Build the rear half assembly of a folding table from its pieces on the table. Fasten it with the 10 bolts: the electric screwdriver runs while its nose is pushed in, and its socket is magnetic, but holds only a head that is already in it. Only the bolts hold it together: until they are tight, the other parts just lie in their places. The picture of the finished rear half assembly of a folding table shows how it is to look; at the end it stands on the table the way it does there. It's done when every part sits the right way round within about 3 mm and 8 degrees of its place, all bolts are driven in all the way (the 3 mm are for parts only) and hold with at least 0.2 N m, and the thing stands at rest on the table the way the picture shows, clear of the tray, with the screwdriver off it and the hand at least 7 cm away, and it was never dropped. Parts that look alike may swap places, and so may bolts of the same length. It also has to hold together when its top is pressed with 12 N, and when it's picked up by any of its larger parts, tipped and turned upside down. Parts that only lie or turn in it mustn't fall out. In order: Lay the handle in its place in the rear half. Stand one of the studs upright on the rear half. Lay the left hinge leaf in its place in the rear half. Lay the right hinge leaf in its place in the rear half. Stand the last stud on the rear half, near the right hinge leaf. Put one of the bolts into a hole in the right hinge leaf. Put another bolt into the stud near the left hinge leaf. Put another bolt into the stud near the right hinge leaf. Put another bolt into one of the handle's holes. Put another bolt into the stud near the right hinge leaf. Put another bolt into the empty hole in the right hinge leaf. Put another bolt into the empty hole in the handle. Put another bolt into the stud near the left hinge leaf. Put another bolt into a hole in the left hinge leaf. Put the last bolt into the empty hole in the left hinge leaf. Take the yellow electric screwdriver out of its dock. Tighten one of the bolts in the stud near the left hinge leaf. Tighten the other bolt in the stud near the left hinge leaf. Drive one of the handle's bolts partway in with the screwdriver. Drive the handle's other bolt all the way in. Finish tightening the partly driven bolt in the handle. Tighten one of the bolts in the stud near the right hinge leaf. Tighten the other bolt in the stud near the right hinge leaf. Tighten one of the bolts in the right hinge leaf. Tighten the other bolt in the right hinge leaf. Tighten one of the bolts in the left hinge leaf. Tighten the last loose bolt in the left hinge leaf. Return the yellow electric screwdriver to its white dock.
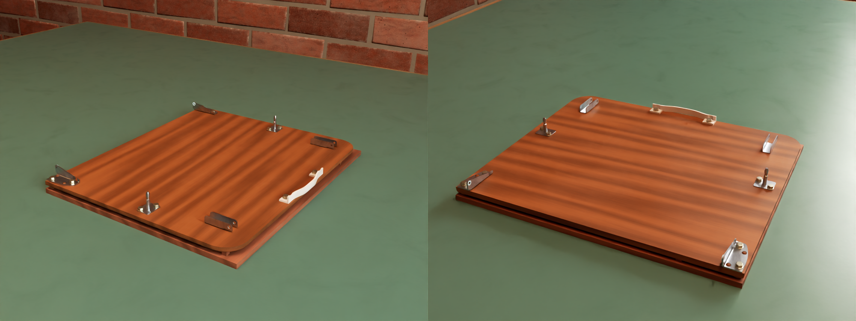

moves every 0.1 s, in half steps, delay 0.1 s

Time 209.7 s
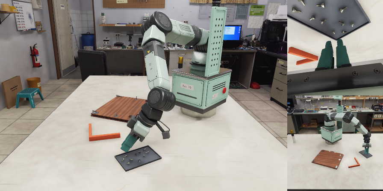C519 R483612424442581503495501400012e513508482

R500510500502498533500
R500510500502498529500
R500510500502498524500
R500508500500500518500
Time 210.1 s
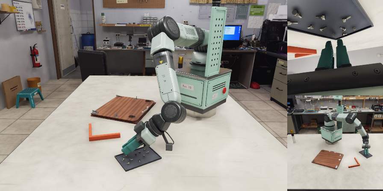C519 R483615424424565503496500400012e520512474

R502512499499500512500
R498514501
R500514500501500502500
R500510500
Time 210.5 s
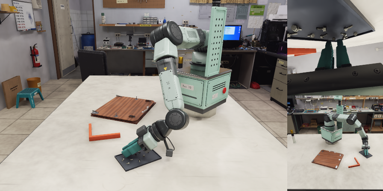C519 R483617424420560503496500400012e522516471

hold
hold
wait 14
R500500500500500500497
R500500500500500500508
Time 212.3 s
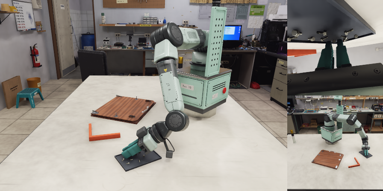C519 R483618424420559503496501400012e523518470

hold
R500500500500500500497
R500500500500500500497
hold
